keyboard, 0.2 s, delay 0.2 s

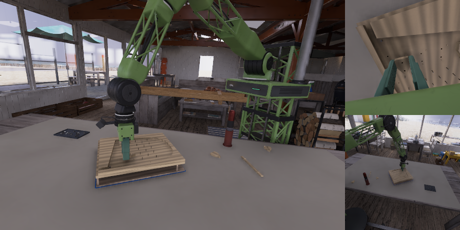R -157 323 564, 0 100 0, -36 0 93, 31. Base. Camera 379, 1 26 96, 100 -5 0

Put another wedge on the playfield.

> f4 x31
